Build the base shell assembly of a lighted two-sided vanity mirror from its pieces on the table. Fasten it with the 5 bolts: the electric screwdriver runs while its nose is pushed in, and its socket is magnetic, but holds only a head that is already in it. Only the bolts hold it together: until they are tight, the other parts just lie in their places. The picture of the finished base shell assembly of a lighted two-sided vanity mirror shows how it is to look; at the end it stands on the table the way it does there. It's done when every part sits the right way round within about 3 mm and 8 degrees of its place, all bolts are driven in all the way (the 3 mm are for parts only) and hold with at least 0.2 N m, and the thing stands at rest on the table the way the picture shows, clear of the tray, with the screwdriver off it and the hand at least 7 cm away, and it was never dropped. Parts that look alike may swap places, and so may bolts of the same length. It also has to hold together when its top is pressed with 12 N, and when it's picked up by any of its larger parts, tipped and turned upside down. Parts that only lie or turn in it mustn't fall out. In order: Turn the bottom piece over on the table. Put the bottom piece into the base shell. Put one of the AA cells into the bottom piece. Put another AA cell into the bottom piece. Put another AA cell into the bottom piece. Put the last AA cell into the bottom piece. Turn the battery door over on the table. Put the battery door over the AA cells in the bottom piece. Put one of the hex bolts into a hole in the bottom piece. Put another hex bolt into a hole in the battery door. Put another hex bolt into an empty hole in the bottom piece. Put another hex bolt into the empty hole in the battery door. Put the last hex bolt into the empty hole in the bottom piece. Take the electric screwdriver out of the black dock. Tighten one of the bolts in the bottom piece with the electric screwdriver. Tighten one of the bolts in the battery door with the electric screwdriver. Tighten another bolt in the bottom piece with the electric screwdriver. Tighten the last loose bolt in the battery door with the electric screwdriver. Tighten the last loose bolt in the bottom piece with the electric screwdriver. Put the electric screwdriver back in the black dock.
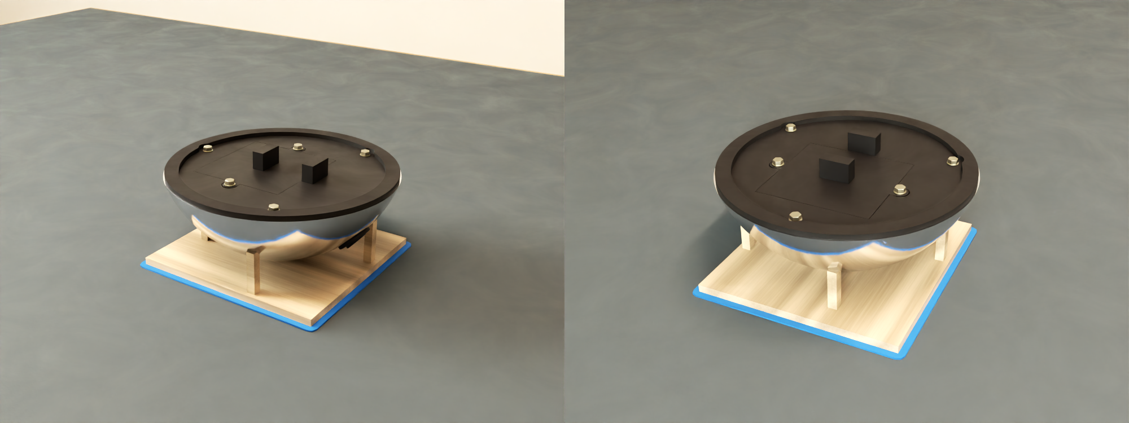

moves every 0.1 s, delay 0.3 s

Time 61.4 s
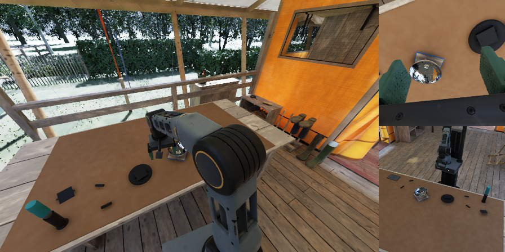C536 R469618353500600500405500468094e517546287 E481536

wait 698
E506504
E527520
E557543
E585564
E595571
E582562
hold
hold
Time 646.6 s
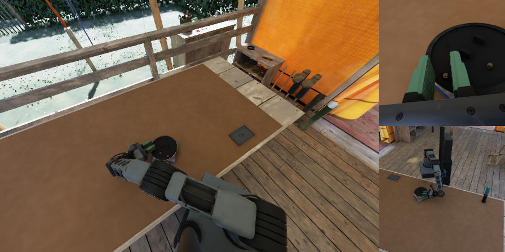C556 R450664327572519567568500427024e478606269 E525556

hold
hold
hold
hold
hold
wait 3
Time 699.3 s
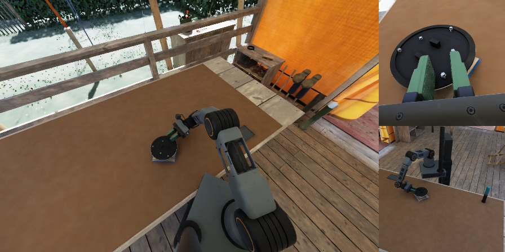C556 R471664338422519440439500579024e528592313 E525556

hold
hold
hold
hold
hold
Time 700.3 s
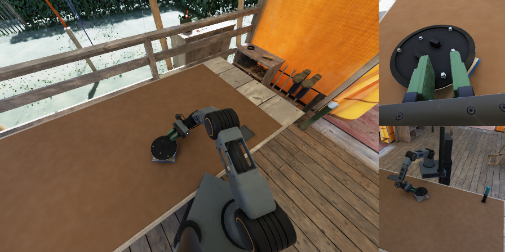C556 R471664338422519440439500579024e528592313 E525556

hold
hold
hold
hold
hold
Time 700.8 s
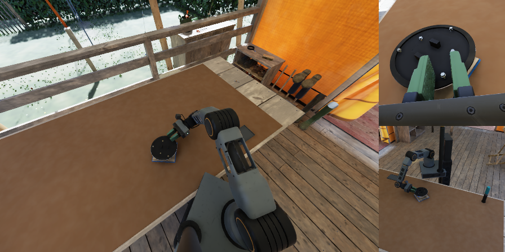C556 R471664338422519440439500579024e528592313 E525556

hold
hold
hold
hold
hold
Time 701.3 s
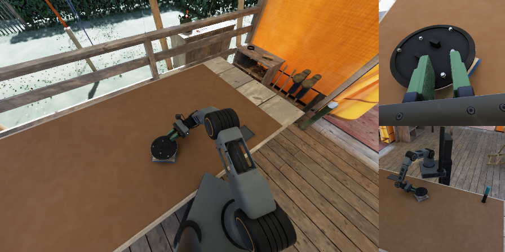C556 R471664338422519440439500579024e528592313 E525556

hold
hold
hold
hold
hold
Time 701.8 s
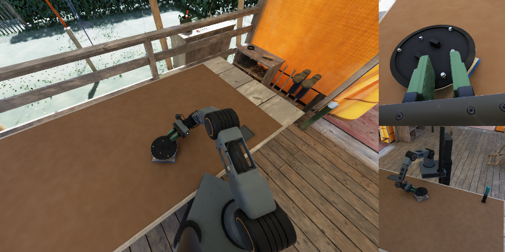C556 R471664338422519440439500579024e528592313 E525556

hold
hold
hold
hold
hold
hold
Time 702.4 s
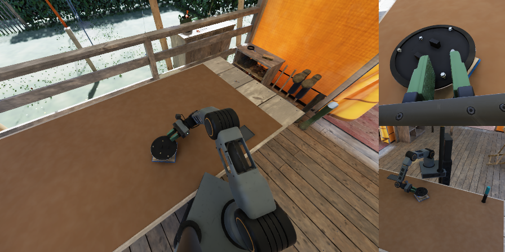C556 R471664338422519440439500579024e528592313 E525556

hold
hold
hold
hold
hold
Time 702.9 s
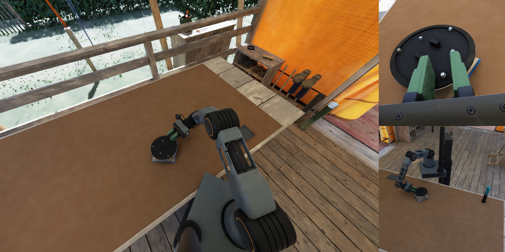C556 R471664338422519440439500579024e528592313 E525556

hold
hold
hold
hold
hold
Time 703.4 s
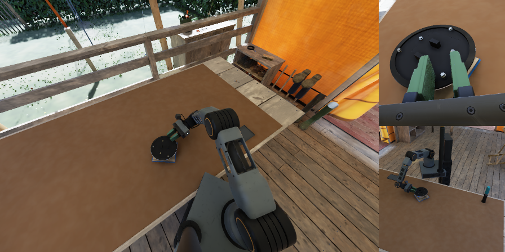C556 R471664338422519440439500579024e528592313 E525556

hold
hold
hold
hold
hold
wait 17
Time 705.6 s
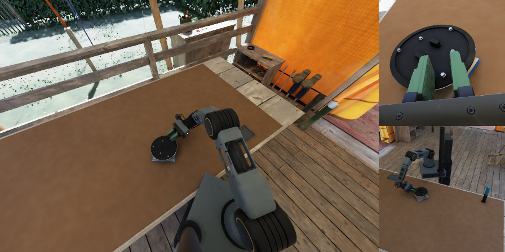C556 R471664338422519440439500579024e528592313 E525556

hold
hold
hold
hold
hold
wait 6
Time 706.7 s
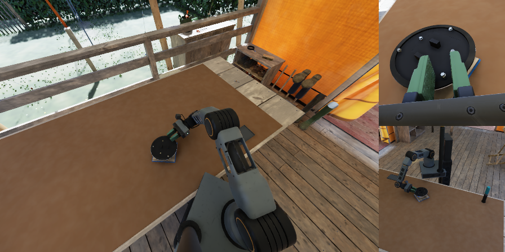C556 R471664338422519440439500579024e528592313 E525556

hold
hold
hold
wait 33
R500497500
R499490500
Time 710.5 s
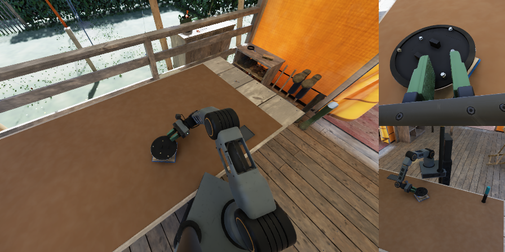C556 R471664338422519440439500579024e528592313 E525556

R497481503500500497540
R493476507500498488540
R487474512501496477540
R482472518503498468540
R478471524506502463538
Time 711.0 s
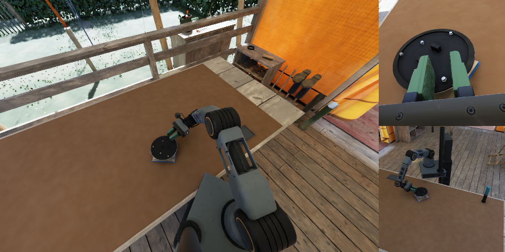C556 R471659338423522440439503579025e527587311 E525556

R477469527510508462500
R476468529514514465500
R476467529517519470500
R477468529518522476500
R479472526518522483500
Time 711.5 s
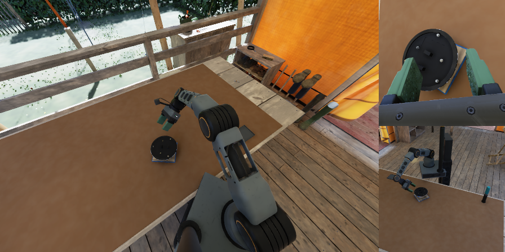C556 R460644349448567447452529583069e520579304 E525556

R482477523517520489500
R486482518514517493500
R489486514511514496500
R493490509508510499500
R495494505505506500500
